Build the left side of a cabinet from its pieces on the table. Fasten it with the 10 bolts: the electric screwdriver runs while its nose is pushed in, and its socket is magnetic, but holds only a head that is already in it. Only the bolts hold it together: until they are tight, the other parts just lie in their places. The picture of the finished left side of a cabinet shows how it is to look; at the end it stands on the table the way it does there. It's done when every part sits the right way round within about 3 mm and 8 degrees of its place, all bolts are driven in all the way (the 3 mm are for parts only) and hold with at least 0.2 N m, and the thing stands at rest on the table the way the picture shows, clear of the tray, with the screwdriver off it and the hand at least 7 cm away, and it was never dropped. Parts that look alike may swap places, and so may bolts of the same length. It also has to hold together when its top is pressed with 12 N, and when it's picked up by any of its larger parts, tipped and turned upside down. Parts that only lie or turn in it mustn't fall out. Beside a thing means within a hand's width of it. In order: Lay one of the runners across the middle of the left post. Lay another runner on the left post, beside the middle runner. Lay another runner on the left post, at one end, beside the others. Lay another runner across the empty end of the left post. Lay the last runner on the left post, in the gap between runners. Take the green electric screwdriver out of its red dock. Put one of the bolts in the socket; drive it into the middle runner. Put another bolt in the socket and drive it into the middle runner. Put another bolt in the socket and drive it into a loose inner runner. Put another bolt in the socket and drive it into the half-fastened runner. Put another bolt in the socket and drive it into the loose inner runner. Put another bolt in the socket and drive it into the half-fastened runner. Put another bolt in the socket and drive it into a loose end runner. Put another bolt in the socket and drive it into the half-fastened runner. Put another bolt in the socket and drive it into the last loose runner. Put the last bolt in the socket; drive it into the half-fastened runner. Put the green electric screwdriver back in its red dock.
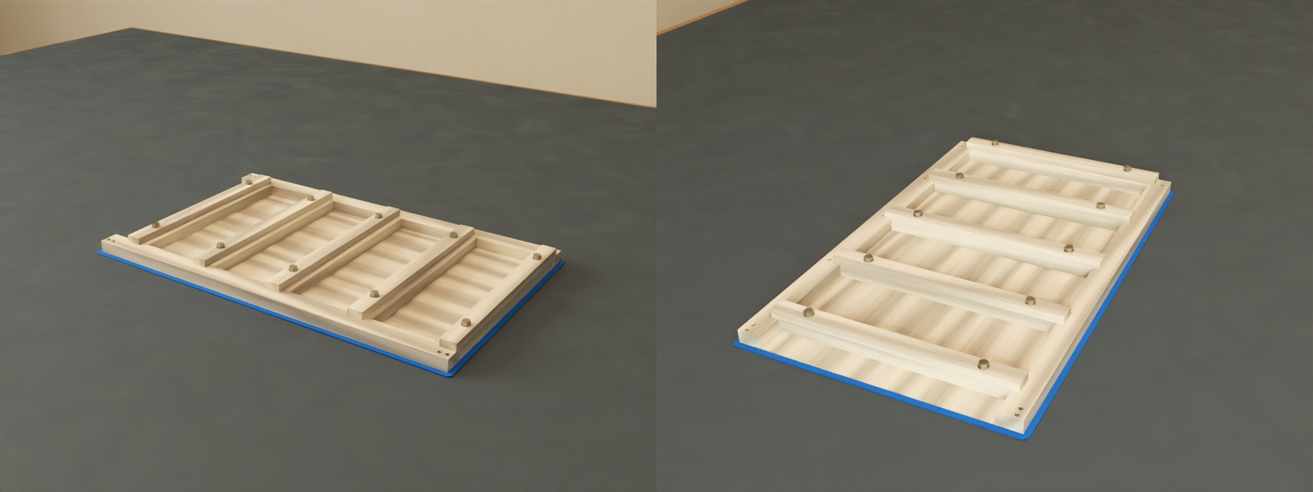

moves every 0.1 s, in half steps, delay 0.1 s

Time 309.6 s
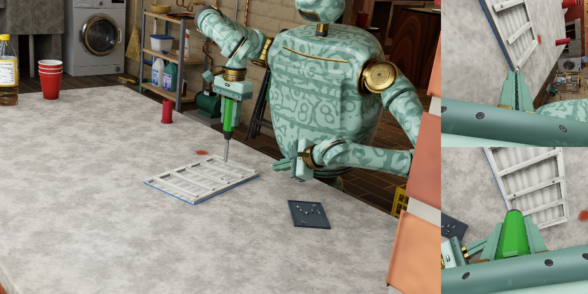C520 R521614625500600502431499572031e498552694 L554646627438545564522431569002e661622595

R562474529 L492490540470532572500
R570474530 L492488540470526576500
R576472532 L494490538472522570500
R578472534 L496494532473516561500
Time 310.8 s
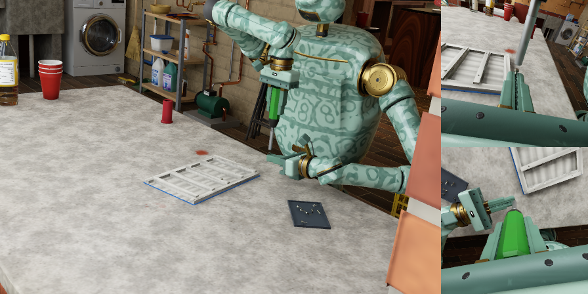C520 R552609639500600502431499572031e504545693 L550645639431516571572499570002e661636607

R500498502500502500500
hold
R500496500500500500500
hold
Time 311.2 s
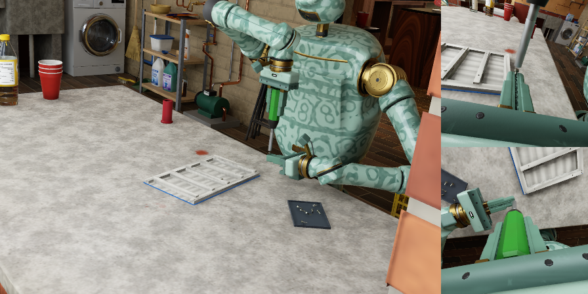C520 R552609639500600502431499573031e504545693 L551644639431516571572499570002e661636607

hold
R500498502
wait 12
R502500502
R502502502
R502504502
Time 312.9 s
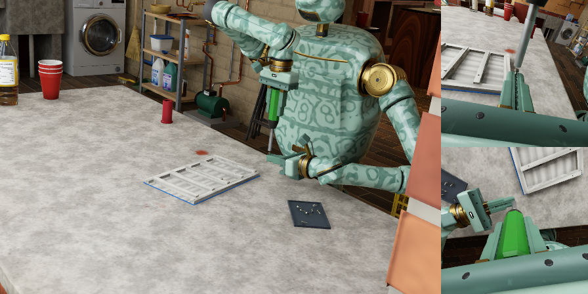C520 R552610639500600502431499572031e504546693 L551644639431516571572499570002e661636607

R502506502
R502506502
R502506502
R502506502
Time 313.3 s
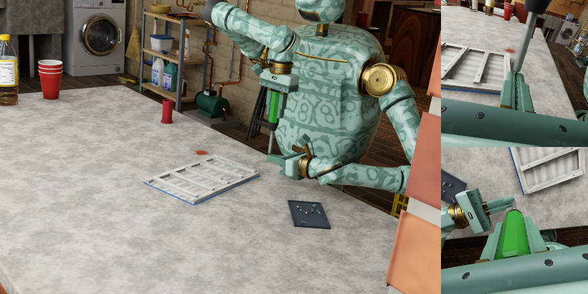C520 R553611639500600502431499573031e504546692 L551645639431516571572499570002e661636607

R500506500
L500494502
hold
R502504502
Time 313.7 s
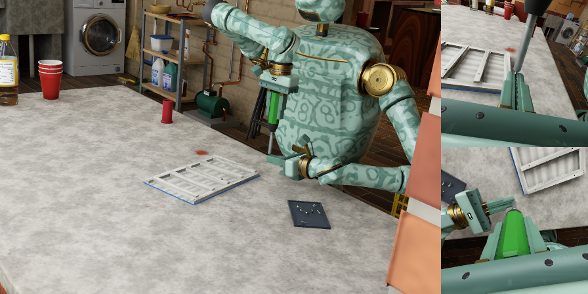C520 R552612639500600502431498573031e504547692 L551645639431516571572499570002e661636607

hold
hold
hold
R500504502
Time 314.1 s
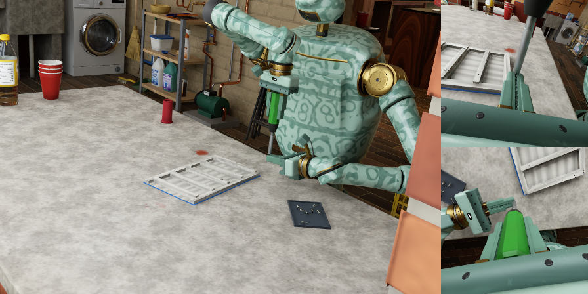C520 R553612639500600502431498573031e504547692 L551645639431516571572499570001e661636607

hold
hold
hold
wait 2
R502502500
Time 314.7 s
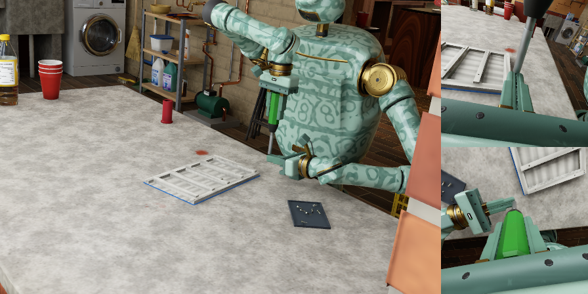C520 R552612640500600502431499573031e503547692 L551645639431516571572499570001e661636607

R502496500
R502490502
R502492502
hold
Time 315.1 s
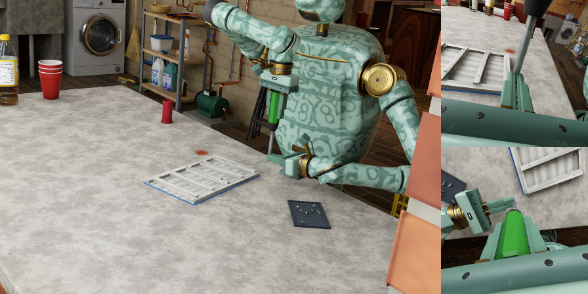C520 R553611640500600502431498573031e504546692 L551644640431516571572499570000e661636607

hold
hold
hold
hold
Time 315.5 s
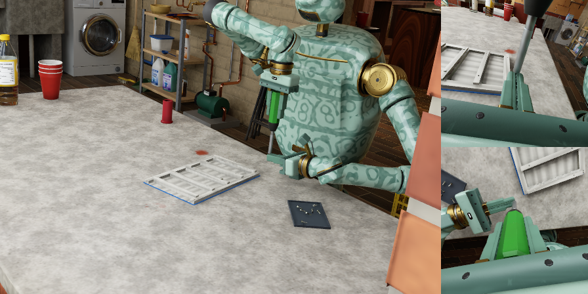C520 R553611639500600502431498573031e504546692 L551644640431515571572499570000e661636607

L500502500498500500514
L500502500498500500512
hold
hold
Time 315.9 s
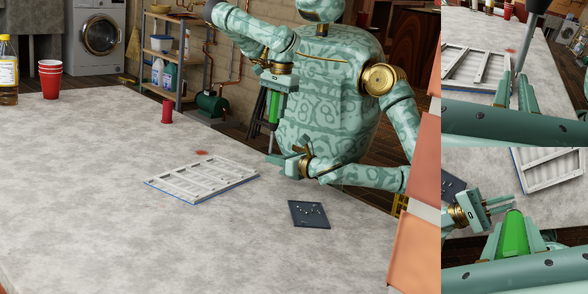C520 R553611639500600502431499573031e504546692 L550645639431516571572499570013e661636607

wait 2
R500492500
R500484502
R500478502 L502498502
R500478502
